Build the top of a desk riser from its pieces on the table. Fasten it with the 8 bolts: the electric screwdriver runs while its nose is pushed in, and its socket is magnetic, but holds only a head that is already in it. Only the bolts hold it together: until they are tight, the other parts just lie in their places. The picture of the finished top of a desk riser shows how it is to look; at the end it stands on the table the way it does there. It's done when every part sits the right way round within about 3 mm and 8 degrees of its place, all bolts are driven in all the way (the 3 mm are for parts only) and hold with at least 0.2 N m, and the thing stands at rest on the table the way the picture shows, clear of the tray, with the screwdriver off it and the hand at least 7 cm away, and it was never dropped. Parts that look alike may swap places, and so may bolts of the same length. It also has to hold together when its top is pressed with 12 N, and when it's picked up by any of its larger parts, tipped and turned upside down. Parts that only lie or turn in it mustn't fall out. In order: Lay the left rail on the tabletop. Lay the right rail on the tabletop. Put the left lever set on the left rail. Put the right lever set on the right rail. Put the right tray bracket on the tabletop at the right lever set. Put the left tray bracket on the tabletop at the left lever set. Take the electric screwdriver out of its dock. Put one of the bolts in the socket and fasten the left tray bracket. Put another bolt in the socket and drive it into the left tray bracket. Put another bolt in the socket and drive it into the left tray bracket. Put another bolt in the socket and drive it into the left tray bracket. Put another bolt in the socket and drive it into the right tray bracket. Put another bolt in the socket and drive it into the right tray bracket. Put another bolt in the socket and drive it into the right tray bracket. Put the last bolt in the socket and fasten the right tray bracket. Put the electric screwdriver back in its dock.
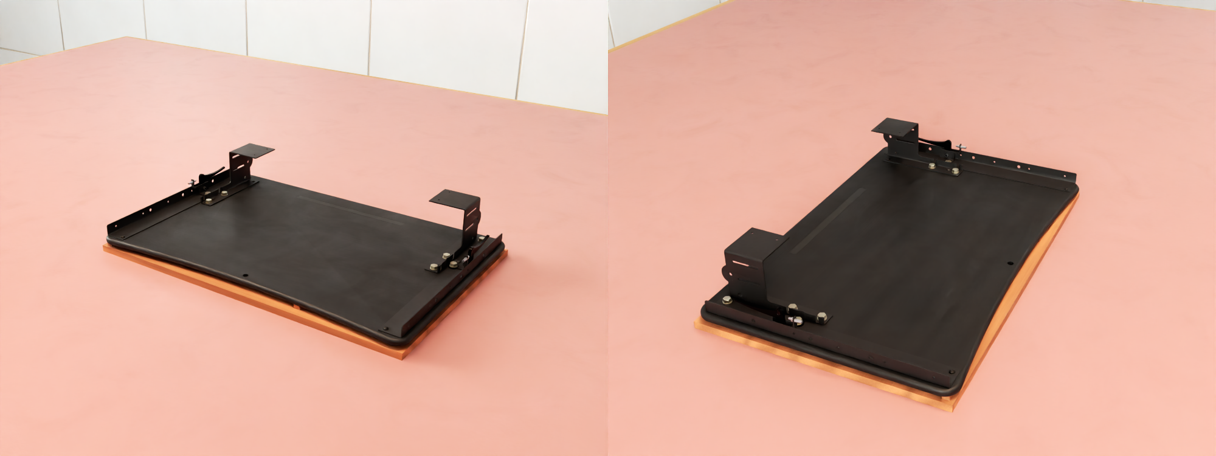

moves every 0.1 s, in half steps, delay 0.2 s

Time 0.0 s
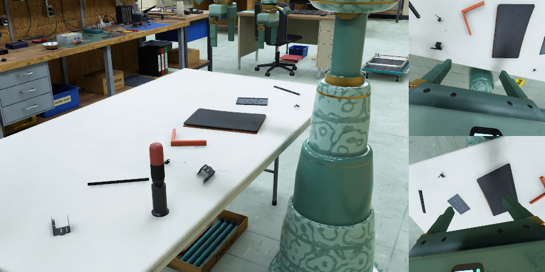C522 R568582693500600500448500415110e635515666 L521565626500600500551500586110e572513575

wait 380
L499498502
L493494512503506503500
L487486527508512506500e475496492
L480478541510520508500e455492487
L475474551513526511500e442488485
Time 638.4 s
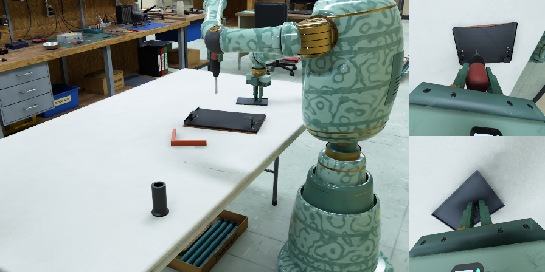C522 R566657743500600500579500439014e638590752 L516593685500600499582499442037e517560616

hold
hold
hold
hold
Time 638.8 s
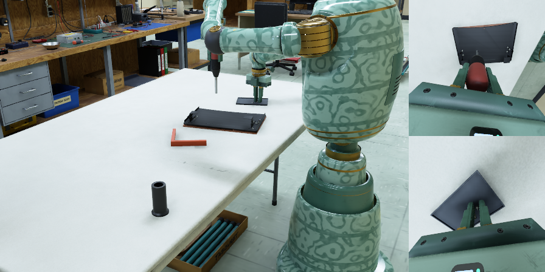C522 R566658743500600500579500439013e638590752 L516593685500600499582499442037e517560616

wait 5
R500500500500500500497
hold
hold
R502500499501500502497
hold
R502500499500500500500 L502496499
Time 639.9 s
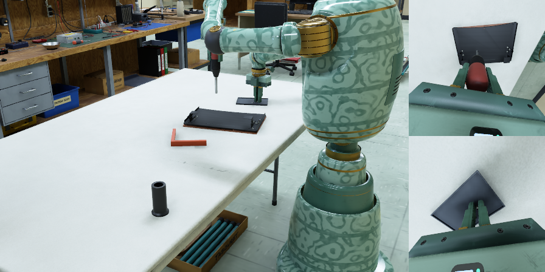C522 R566658743500600500579500439006e638590752 L516593685500600499582499442037e517560616

hold
hold
R502498499
R507496502
R510496506
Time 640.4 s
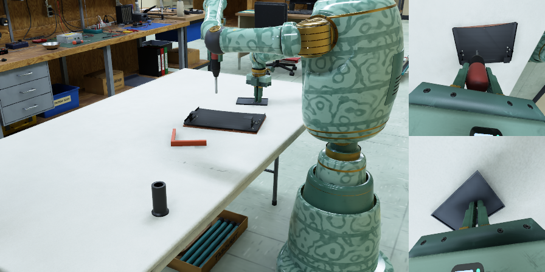C522 R566658743500600500579500439006e638590753 L516593685500600499582499442037e517560616

R510498506
R507498504
hold
hold
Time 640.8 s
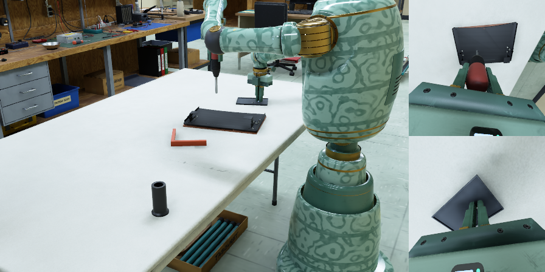C522 R568657744500600500579500439006e640590753 L516593685500600499582499442037e517560616

R502500499
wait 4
R500498500500500500507
hold
hold
hold
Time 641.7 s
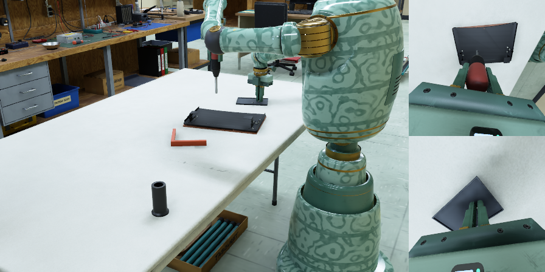C522 R568657745500600500579500439006e640590753 L516593685500600499582499442037e517560616

R501496498
R501492498
R499486496500500500504
R495480491
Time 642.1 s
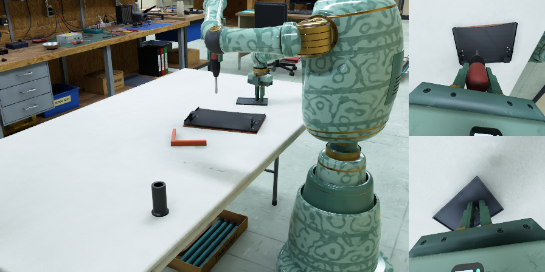C522 R568657745500600500579500439013e640590753 L516593685500600499582499442037e517560616

R490478486500500500503
R487480483
R489484484
R495490491
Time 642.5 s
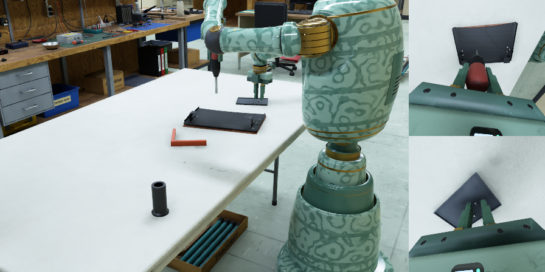C522 R567654743500600500579500439020e639588754 L516593685500600499582499442037e517560616

hold
hold
hold
hold
hold
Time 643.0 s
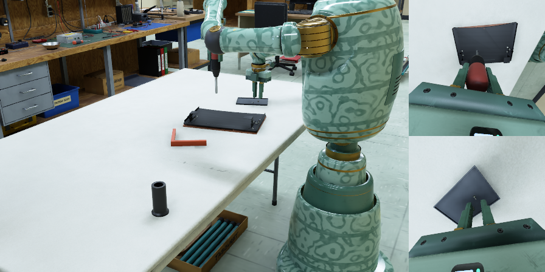C522 R566651741500600500579500439020e638588754 L516593685500600499582499442037e517560616

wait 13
R500500500500498500496
R502504499500488500500
R501510498500474500494
R501516498500462500500
R501520498501456502500
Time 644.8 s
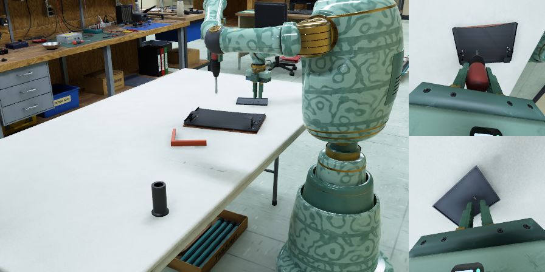C522 R566652741500600500581500442016e638588753 L516593685500600499582499442037e517560616

R503518497501468502500
R504514499502486499500
R502508499
R500506500
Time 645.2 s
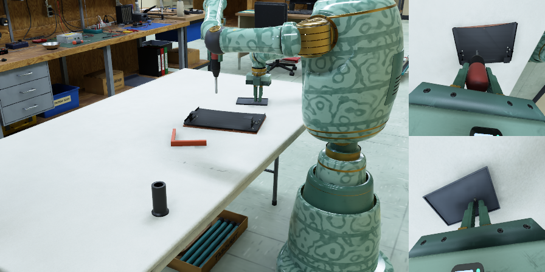C522 R566656741499600500594500465010e638590752 L516593685500600499582499442037e517560616

hold
hold
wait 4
R500500500500498500497
hold
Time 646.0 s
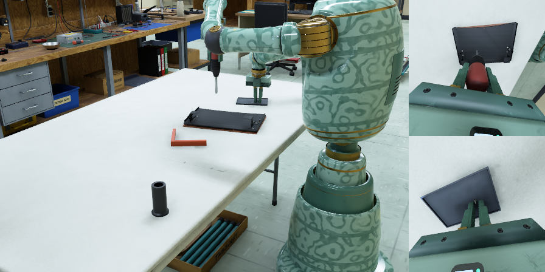C522 R566658741500600500594500466010e638591752 L516593685500600499582499442037e517560616

R502500499
R502500499500502500497
hold
hold
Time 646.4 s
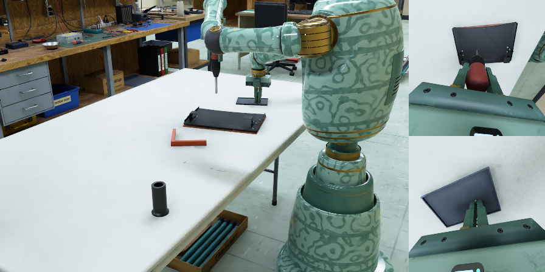C522 R566658741500600500595500467004e637591752 L516593685500600499582499442037e517560616

R502496499
R500484500
R500472500501498502509
R500468500
R500476500500500500500
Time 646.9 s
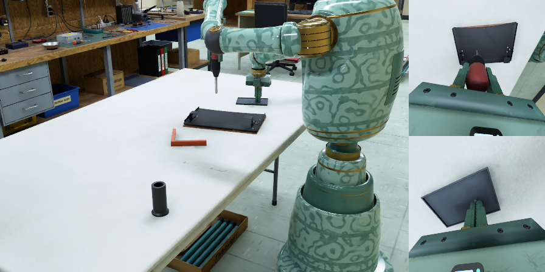C522 R566656741500600500594500467002e638591752 L516593685500600499582499442037e517560616

R499486498
hold
hold
hold
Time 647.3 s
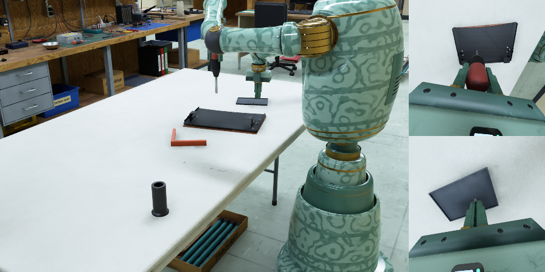C522 R566652741499600500594501467003e638588753 L516593685500600499582499442037e517560616

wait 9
R499498498501498502490 L502496501
R496498495504494505500 L507496509
R493496489509488510500 L513496517
R487494483514482515500 L520494528
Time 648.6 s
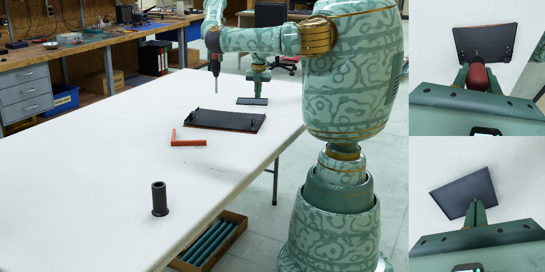C522 R566651741499600501595501468002e638588753 L516593685500600499582499442037e517560616

R479494477520474519500 L525494537
R477492475523470523500 L530496548
R476490473525468524500 L534496555
R476490473527468524500 L537496558
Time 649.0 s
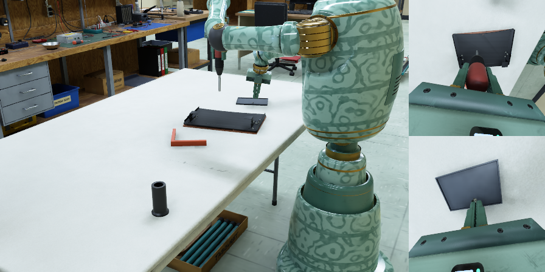C522 R563651737488599510597513481002e639590753 L520592691500600499582499442037e520559622

R474490472529468523500 L539496558502502501500
R475490470531470521500 L538498554
R475488470534470520500 L532500549
R476488471534472520500 L528502540
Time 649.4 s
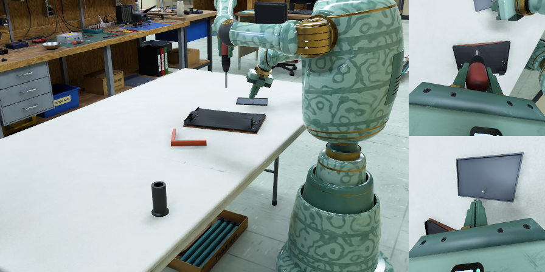C522 R556649731466590525594532512002e640593751 L528593705500600499581499442037e529557633

R476488471536474517500 L521504530
R476486473538474517500 L514504519
R476486471540476516500 L507504511
R477486471540476516500 L504502505
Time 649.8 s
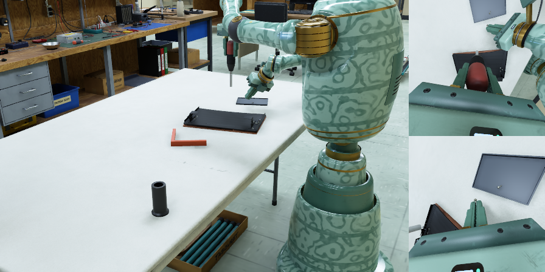C522 R550646725448576538584537540002e638598748 L533594713500600499581499442037e538556642

R477486471541478514500 L501500502
R477486469543480513500
R477486469543482513500 L501498498
R479486468545484513500
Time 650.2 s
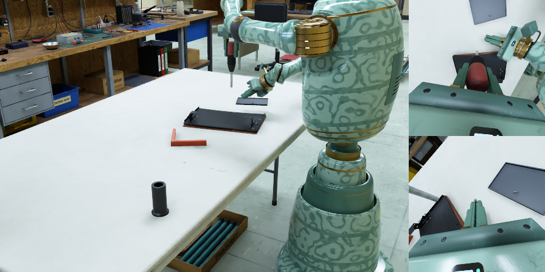C522 R545643720434557548571529564002e635602744 L534595714500600499581500442037e540556643

R477484471544486511500
R477484477540490510500
R475486484533492507500
R473492493524494506500
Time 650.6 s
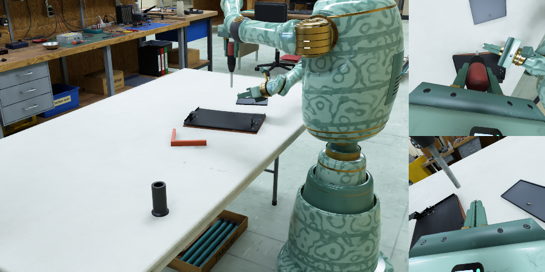C522 R541641715425537555563514577002e629606739 L534595714500600499581500442037e539556643

R476494503513496503500
R480496510506498500500
R486498510
hold
